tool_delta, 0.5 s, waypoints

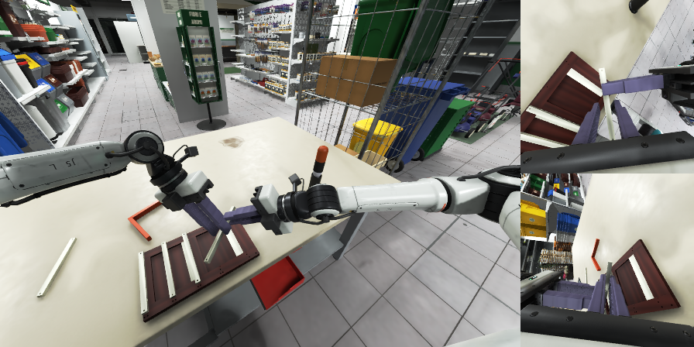R -86 401 309, -84 50 21, 48 87 -12, 8. L -107 397 272, 48 87 -12, 84 -49 -22, 34. Base. Head -16 38. Camera 524, 0 61 79, 100 0 0

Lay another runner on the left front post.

R500500500500500500522 L501501499500500500466 B500500500 E501500
